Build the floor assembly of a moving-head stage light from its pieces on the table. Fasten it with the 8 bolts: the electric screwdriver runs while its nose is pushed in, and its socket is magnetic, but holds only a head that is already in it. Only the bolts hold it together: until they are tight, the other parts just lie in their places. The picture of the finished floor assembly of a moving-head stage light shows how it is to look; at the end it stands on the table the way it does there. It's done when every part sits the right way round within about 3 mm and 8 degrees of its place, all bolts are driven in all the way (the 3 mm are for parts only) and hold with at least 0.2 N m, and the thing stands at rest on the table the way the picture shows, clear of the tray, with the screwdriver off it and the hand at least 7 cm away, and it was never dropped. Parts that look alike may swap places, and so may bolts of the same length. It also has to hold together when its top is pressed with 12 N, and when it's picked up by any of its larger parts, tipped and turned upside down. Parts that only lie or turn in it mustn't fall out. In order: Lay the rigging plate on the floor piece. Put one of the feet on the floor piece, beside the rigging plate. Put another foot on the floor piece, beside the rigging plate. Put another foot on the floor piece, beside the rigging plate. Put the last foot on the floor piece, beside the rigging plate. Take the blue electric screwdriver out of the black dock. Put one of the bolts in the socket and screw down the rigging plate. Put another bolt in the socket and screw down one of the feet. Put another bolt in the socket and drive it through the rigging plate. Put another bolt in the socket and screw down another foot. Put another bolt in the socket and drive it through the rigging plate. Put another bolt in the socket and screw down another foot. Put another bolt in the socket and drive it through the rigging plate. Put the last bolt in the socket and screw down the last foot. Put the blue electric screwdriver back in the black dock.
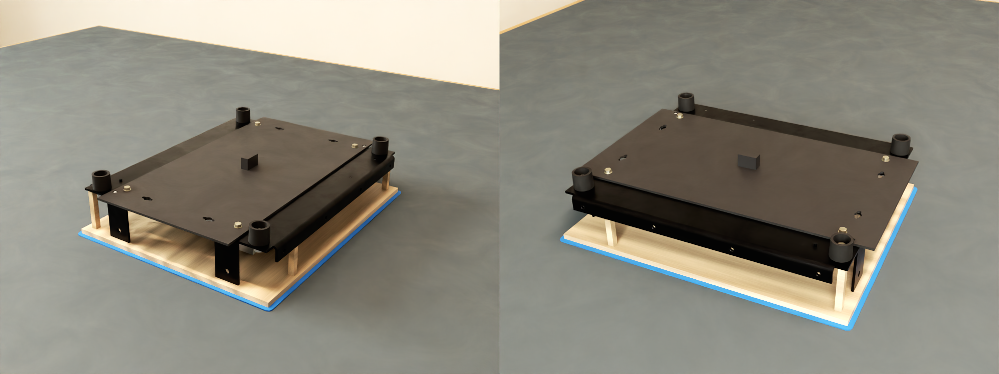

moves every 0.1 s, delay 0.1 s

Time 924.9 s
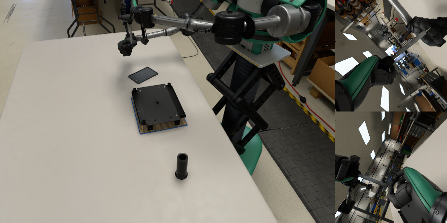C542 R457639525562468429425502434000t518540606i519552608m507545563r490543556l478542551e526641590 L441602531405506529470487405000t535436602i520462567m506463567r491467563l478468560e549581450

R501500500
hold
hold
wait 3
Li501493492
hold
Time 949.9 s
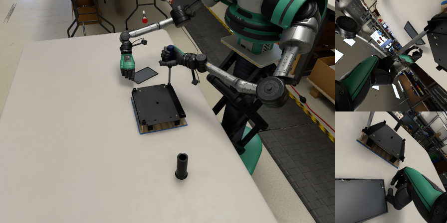C542 R451693532501600494520494402002t518535606i518560608m507544574r490540566l478539559e515631593 L486647507400506494506487401000t535436602i520462567m505463567r491467563l478468560e591628424

hold
Lm500491492
Ll499491487
hold
hold
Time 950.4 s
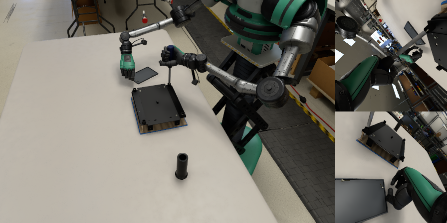C542 R451693532501600494520494402002t518535606i518560608m507544574r490540566l478539559e515631593 L486647507400506493506487401000t535436602i520462567m505463567r491467563l478468560e592628425

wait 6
Ll500490487
L501499501
L501498501i501494492
hold
hold
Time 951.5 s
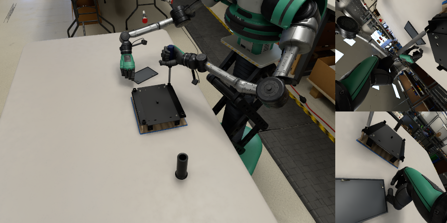C542 R451693532501600494520494402002t518535606i518560608m507544574r490540566l478539559e515631593 L487647508400506493506488401000t535436602i520462567m505463567r491467563l478468560e592628425

hold
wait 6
Lr500489491
hold
hold
Lr499490491
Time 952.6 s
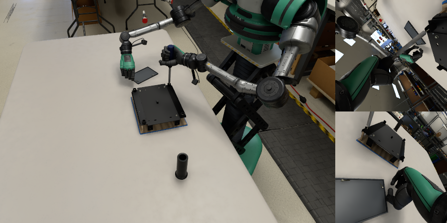C542 R451693532501600494520494402002t518535606i518560608m507544574r490540566l478539559e515631593 L487647507400506493506487401000t535436602i520462567m505463567r491467563l478468560e592628425

hold
hold
hold
Lr498490490
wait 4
L500500500
L500501500
L500501500
L500501500
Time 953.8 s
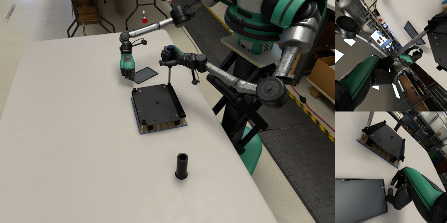C542 R451693532501600494520494402002t518535606i518560608m507544574r490540566l478539559e515631593 L486647507400506493506487401000t535436602i520462567m505463567r491467563l478468560e592628425

L501501501
L501501501
L501501500
L500501500
L500502500i500493492
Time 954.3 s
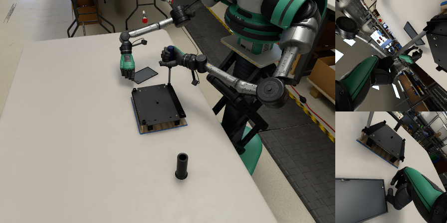C542 R451693532501600494520494402002t518535606i518560608m507544574r490540566l478539559e515631593 L487648507400506493506487401000t535436602i520462567m505463567r491467563l478468560e592629425

L500501500
L501501499
hold
hold
L500499500
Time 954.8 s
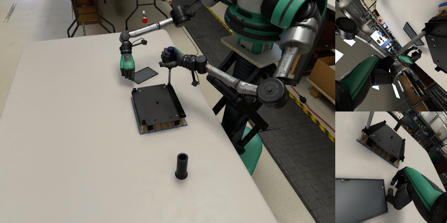C542 R451693532501600494520494402002t518535606i518560608m507544574r490540566l478539559e515631593 L487649507400506493506487401000t535436602i520462567m505463567r491467563l478468560e593629425

hold
hold
Li501493492
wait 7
L500500501
L500501501
L499501501
L499501500r499489491
L498501500
hold
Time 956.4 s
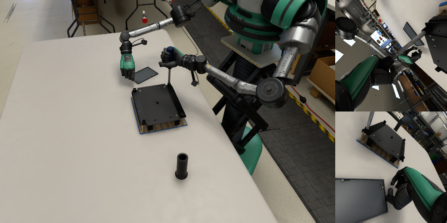C542 R451693532501600494520494402002t518535606i518560608m507544574r490540566l478539559e515631593 L486649508400506494506488401000t535436602i520462567m505463567r491467563l478468560e592629426

L499501498
L501501497
L502501498m500491491
L503501500
L501501502l499491487
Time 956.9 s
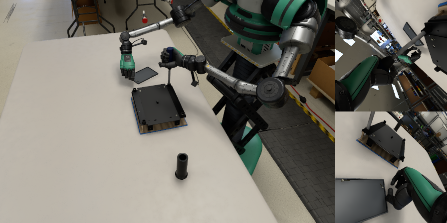C542 R451693532501600494520494402002t518535606i518560608m507544574r490540566l478539559e515631593 L486649507400506493506488401000t535436602i520462567m506463567r491467563l478468560e592629426

L500500503
L498500502r499490490
L498500500
hold
L501500499
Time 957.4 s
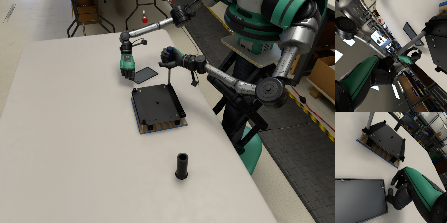C542 R451693532501600494520494402002t518535606i518560608m507544574r490540566l478539559e515631593 L486649508400507494505487401000t535436602i520462567m506463567r491467563l478468560e591629426

hold
hold
Lm500491492
Ll500490487
hold
Li501493492
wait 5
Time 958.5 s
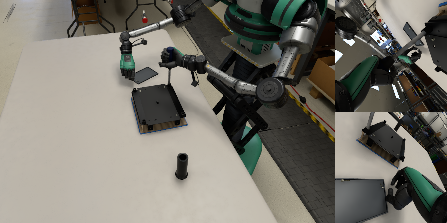C542 R451693532501600494520494402002t518535606i518560608m507544574r490540566l478539559e515631593 L486649507400507493506487401000t535436602i520462567m506463567r491467563l478468560e592629426

L500502500
L500505500
L500506500
L500505500
L500504500
L500504500
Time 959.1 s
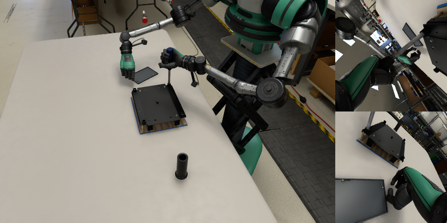C542 R451693532501600494520494402002t518535606i518560608m507544574r490540566l478539559e515631593 L486650507400507494506487401000t535436602i520462567m506463567r491467563l478468560e592630426

L500505500
hold
hold
hold
hold
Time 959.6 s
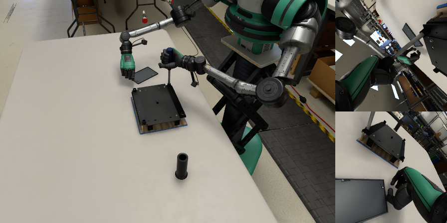C542 R451693532501600494520494402002t518535606i518560608m507544574r490540566l478539559e515631593 L486651507400508494505487401000t535436602i520462567m506463567r491467563l478468560e592629426

hold
hold
L501505500m499491492
hold
hold
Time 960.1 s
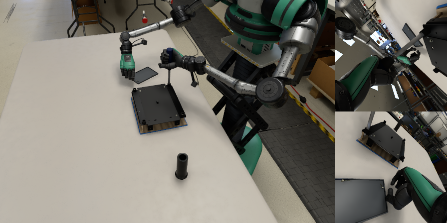C542 R451693532501600494520494402002t518535606i518560608m507544574r490540566l478539559e515631593 L486651507400507494505487401000t535436602i520462567m505463567r491467563l478468560e592630426

hold
hold
Lm500491492
hold
hold
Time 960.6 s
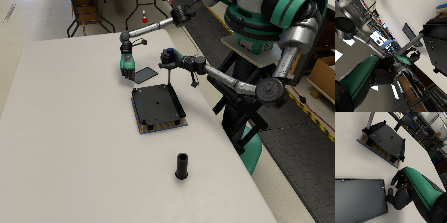C542 R451693532501600494520494402002t518535606i518560608m507544574r490540566l478539559e515631593 L486651507400507494505487401000t535436602i520462567m505463567r491467563l478468560e592630426

hold
L501505500
hold
hold
Lm501491492r499490491
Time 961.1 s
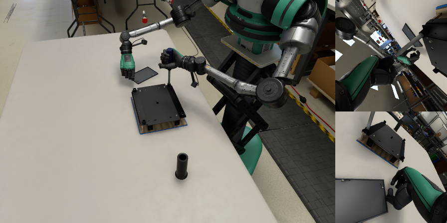C542 R451693532501600494520494402002t518535606i518560608m507544574r490540566l478539559e515631593 L486651507400507494505487401000t535436602i520462567m505463567r491467563l478468560e592630426

hold
hold
hold
hold
L501505500
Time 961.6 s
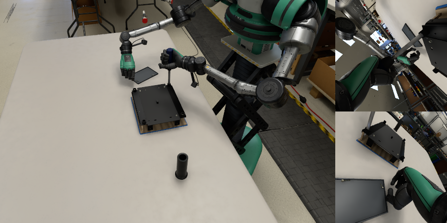C542 R451693532501600494520494402002t518535606i518560608m507544574r490540566l478539559e515631593 L486651507400507494506487401000t535436602i520462567m506463567r491467563l478468560e592630426

hold
hold
Lm499491491
hold
hold
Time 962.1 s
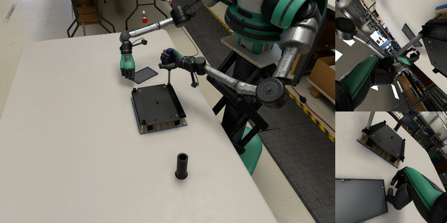C542 R451693532501600494520494402002t518535606i518560608m507544574r490540566l478539559e515631593 L486651507400507494506487401000t535436602i520462567m505463567r491467563l478468560e592630426

hold
hold
L501505500
hold
Lm500491492
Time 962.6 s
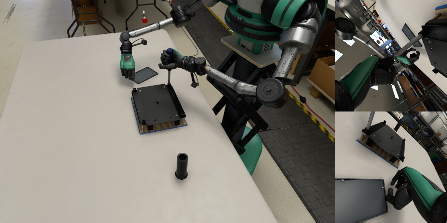C542 R451693532501600494520494402002t518535606i518560608m507544574r490540566l478539559e515631593 L486651507400507494506487401000t535436602i520462567m505463567r491467563l478468560e592630427

hold
hold
hold
hold
hold
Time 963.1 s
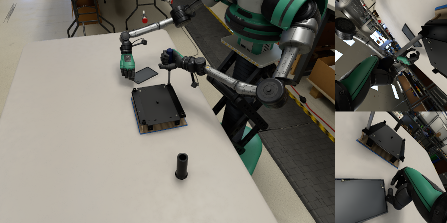C542 R451693532501600494520494402002t518535606i518560608m507544574r490540566l478539559e515631593 L486652507400507494506487401000t535436602i520462567m505463567r491467563l478468560e592630427

hold
L501505500
hold
hold
Li501493492
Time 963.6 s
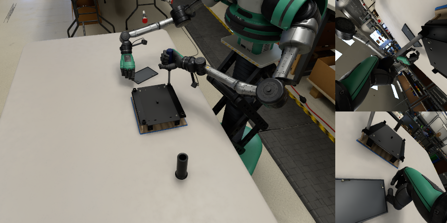C542 R451693532501600494520494402002t518535606i518560608m507544574r490540566l478539559e515631593 L486652507401507493506487401000t535436602i520462567m505463567r491467563l478468560e592631427

Lm501491492
hold
Le519522516
hold
Lm500491492
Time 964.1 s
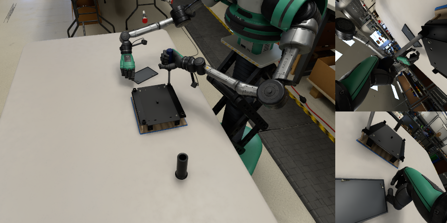C542 R451693532501600494520494402002t518535606i518560608m507544574r490540566l478539559e515631593 L486652507401508494505487401000t535436602i520462567m506463567r491467563l478468559e595634429

hold
hold
hold
L501505500
L501504500m499491492
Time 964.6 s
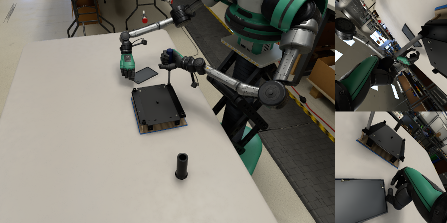C542 R451693532501600494520494402002t518535606i518560608m507544574r490540566l478539559e515631593 L486652507400507494505487401000t535436602i520462567m506463567r491467563l478468560e596634429

L501502500
L501499500
L501495501
L501491500
L500488500
